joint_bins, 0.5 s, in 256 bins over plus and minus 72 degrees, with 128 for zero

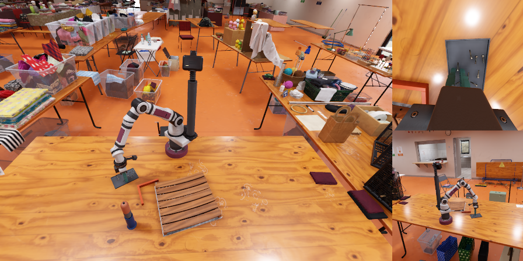R joints 4 45 103 -9 37 6, 406 -30 15, 0 0 -100, -34 -94 0, 10. Camera 667 728 979, -61 -50 -62, -66 75 5

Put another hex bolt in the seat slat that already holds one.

128 126 128 128 130 128 0
